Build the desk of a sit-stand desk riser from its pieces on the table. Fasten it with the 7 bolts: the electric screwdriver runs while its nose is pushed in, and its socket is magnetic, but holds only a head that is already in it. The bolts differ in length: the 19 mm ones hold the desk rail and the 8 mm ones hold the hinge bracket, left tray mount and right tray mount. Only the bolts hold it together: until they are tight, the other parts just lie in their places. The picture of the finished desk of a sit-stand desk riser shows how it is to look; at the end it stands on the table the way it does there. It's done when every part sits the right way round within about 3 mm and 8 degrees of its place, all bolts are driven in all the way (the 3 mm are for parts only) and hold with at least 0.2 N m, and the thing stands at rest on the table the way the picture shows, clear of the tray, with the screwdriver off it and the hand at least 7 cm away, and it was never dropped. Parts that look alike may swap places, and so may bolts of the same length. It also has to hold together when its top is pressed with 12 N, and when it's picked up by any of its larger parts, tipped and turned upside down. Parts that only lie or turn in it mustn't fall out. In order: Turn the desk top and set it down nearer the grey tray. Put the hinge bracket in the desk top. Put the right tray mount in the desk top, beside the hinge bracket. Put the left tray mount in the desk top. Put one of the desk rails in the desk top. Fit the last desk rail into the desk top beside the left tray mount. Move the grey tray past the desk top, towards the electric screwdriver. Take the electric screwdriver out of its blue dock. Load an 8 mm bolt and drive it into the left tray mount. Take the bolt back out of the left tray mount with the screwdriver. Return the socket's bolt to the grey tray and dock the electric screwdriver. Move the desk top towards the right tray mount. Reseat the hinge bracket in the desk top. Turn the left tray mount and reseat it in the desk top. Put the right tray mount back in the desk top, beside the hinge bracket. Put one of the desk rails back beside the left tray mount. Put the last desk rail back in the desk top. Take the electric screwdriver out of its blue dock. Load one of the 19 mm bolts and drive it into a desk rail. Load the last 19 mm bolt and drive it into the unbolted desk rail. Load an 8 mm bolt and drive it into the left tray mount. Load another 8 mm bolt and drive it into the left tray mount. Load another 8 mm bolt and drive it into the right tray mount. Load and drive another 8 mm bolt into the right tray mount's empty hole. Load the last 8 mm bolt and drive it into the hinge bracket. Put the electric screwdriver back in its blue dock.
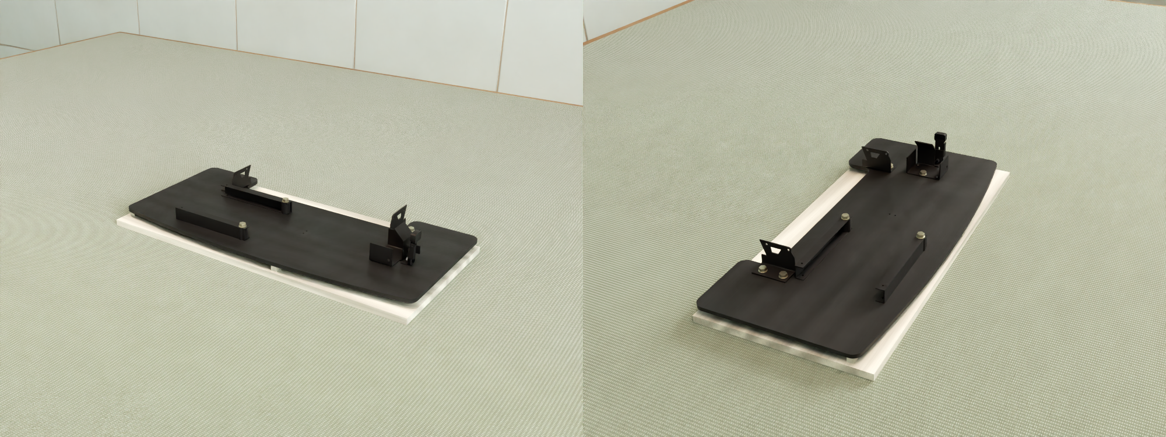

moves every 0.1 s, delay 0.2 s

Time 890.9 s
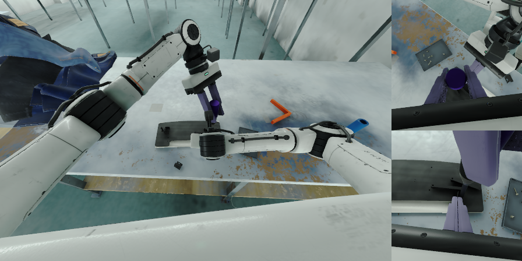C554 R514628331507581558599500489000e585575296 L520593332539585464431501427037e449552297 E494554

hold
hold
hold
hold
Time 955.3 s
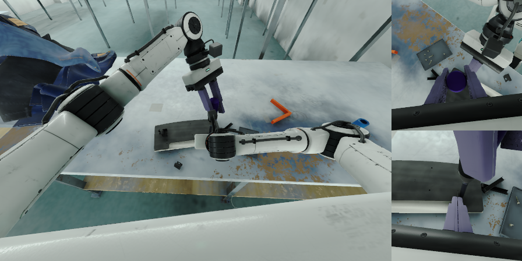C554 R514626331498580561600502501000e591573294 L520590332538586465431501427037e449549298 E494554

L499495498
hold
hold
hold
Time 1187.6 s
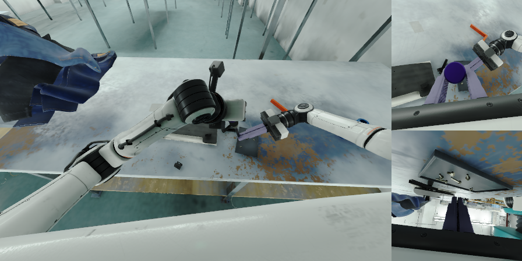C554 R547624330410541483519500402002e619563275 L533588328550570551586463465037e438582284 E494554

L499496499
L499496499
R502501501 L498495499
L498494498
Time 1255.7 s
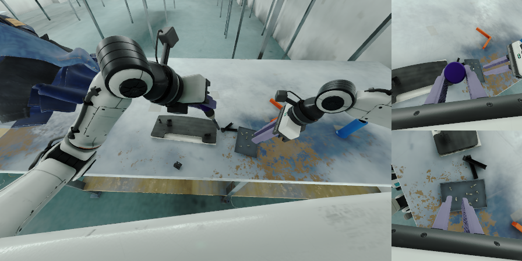C554 R561614323472594519555500584024e633543258 L510574328550571550586463465037e422577285 E494554

R510500494500502500500 L510499499501503500500 B500500468
R510500494500503500500 L510499499501503499500 B500500463
R509500494500503500500 L510499498500502499500 B500500458
R509500494500502500500 L509499498500502500500 B500500453
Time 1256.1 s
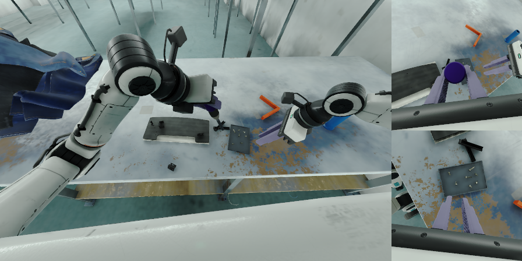C554 R565614321473594520558500582024e635541253 L514574328552571548585464462037e425577286 E494554

R509500494500502500500 L509499499500503500500 B500500448
R508500495500502500500 L509499498 B500500443
R507500495500502500500 L508499498500502500500 B500500439
R507500495500502500500 L507499498500502500500 B500500435
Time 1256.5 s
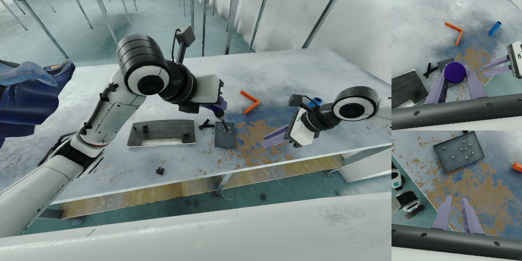C554 R569614319473594521561500579024e636538246 L517574327553571546584463459037e429576288 E494554

R507500495500502500500 L507499499500502499500 B500500432
R506500495500502500500 L507498498501502499500 B500500429
R505500496 L506499498 B500500426
R504499496500501500500 L505499498500501500500 B500500423
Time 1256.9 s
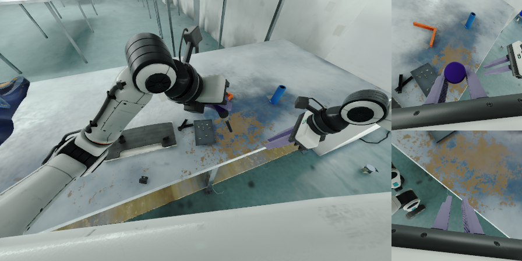C554 R572614317474594522563499577024e637536241 L521574327555571544582463457037e431576289 E494554

R505499496 L505499499500501500500 B500500420
R504500497500501500500 L504499499500501500500 B500500419
R503500498500501500500 L503499499500501500500 B500500418
R502500499500501500500 L502499499 B500500417
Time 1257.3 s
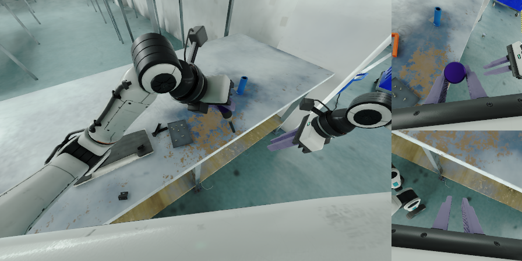C554 R575614314475594522565499576024e637534242 L524574326556571543581463454037e431576288 E494554

R502500499 L502499499 B500500416
R502500498 L502499499500501500500 B500500416
R501500499 B500500417
B500500418
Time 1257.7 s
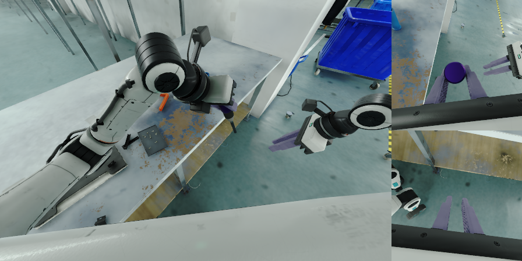C554 R576614314475594523566500575024e638533236 L525574326557571542581463454037e434576290 E494554

R499500501 L498499500 B500500418
R499500501 B500500420
R498500501 L497499500501499499500 B500500422
R497500502 L496499500 B500500425
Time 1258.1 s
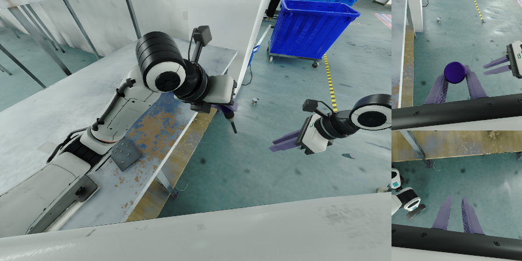C554 R576614314475594523566500575024e637533240 L525574326557571542580463453037e432575288 E494554

R496500502500499500500 L496499500500499500500 B500500427
R496499503 L495499501 B500500430
R496499503500498500500 L495499501500498500500 B500500434
R495500504 L494499501 B500500438
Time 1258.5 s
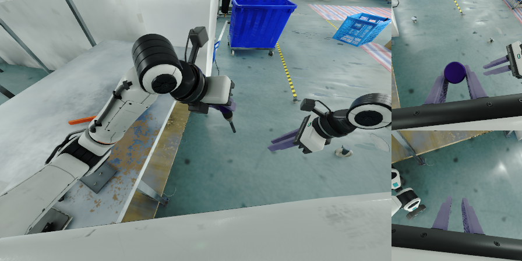C554 R575614315474594523566500575024e637534238 L524574326557570543581463454037e433576289 E494554

R494500504500498500500 L493499501500498500500 B500500442
R493500504 L493499501 B500500446
R493500505500498500500 L493499501500498500500 B500500451
R493500505500498499500 L492499501 B500500456
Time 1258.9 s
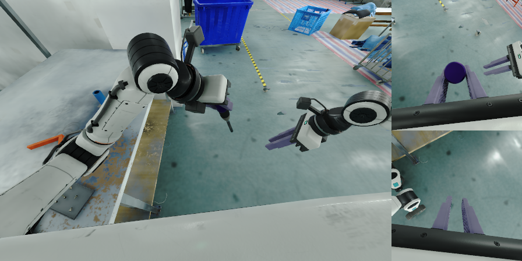C554 R573614316474594522563500577024e636535244 L521574327555571544582464456037e430576287 E494554

R492500505500498500500 L491499501500498499500 B500500462
R492500505500498500500 L490499501500497499500 B500500467
R491500505500498500500 L490499501 B500500472
R491500505500497500500 L491499501500498500500 B500500477
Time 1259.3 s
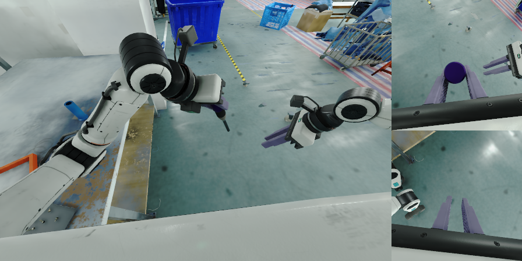C554 R569614319473594521561500579024e636538248 L518574327554571545583463458037e427577287 E494554

R491500506500497500500 L490499501500497500500 B500500483
R491500506500498500500 L490499501500497500500 B500500490
R490500506500498500500e496502513 L489499501500498500500 B500500496
R490499505500497500500 L490499501500498500500
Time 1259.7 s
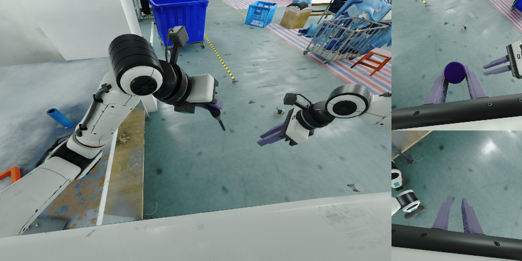C554 R566614321472594520558500581024e635541252 L515573328553571547584463461037e425577286 E494554

R492499504 L492500500500498500500
R496501502500499500500 L495500500
hold
R499500500 L499499500
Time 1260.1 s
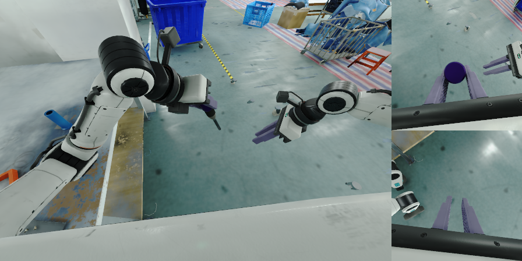C554 R561614323472594519555500583024e633542258 L510574328551571549586463465037e422578285 E494554

L500499499501499500500
R500500500 L500499499
hold
L500499500
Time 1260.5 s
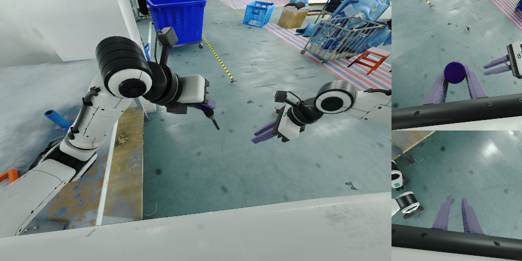C554 R561614324472594519555500584024e633542258 L509574328550571550586463465037e422578284 E494554

hold
hold
L500499499
hold
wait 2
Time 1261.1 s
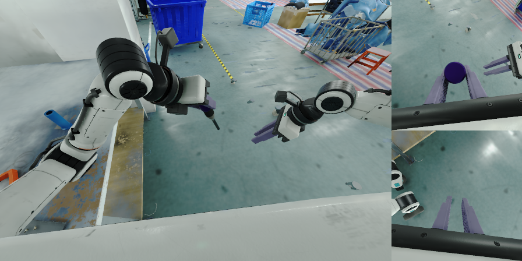C554 R561614324472594519555500584024e633542258 L509574328550571550586464465037e422578284 E494554

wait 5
L499491500
L497481500500499500500
L482480503499497501500
L464486506499494502500e474482502
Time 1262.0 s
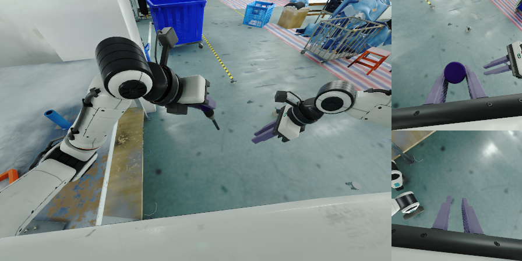C554 R561614324472594519555500584024e633542258 L509574328550571550587464465037e422577285 E494554

L453493507498492502500e459479497
L450496508498492502500e456479492
L450497509498492503500
L450497509497491503500e463482487
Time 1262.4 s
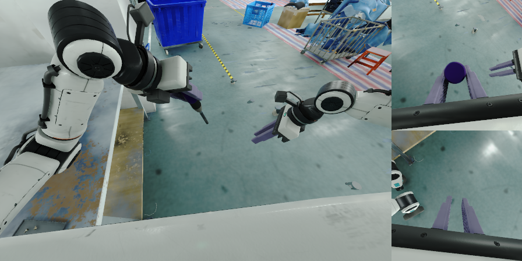C554 R561615324471594519555500584024e633543258 L498567330545572552589465471037e413570286 E494554

L451499508497491503500
L450499507498491503500e470489482
L450499507498491503500
L451497508498491503500
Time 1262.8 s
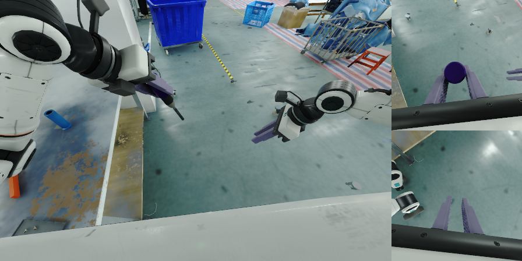C554 R561614324471594519555500584024e633542258 L476566334535576554594468485037e396563280 E494554

L450497508497491503500
L448498508497491503500
L448499508498492503500
L449500509498491503500
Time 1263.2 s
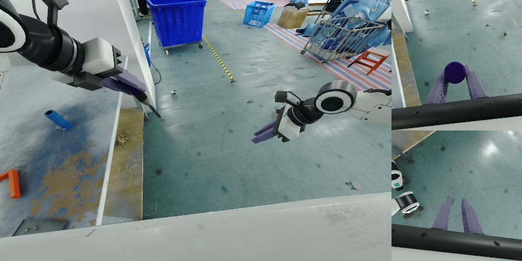C554 R561614324472594519555500584024e633542258 L455565337525580555596471498037e386560273 E494554

L451499509498491503500
L451499508498491503500
L449498507498491503500
L448497507498491503500
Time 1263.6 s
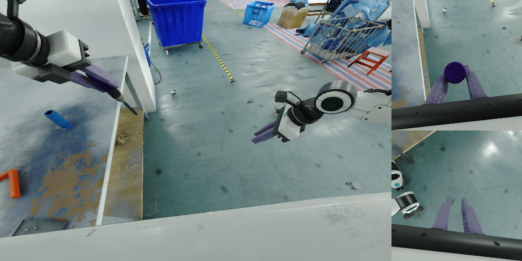C554 R561614324472594519555500584024e633542258 L429565342513583554596476514037e379557265 E494554

L450496507498491504500
L451497507498491504500
L451496508498491503500
L450495508498491503500
